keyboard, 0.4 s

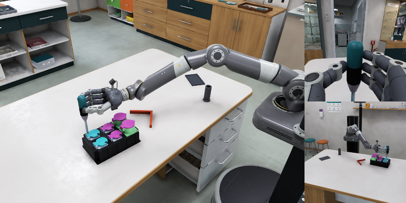R -293 676 930, -86 0 -50, -50 0 86, 30, tips 0 -29 176, 30 23 178, 0 24 177, -30 24 177. Base. Camera 915, 1 57 82, 100 -1 0

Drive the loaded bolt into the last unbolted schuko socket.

> a1 f1 s2 x15 middle 0 1 1
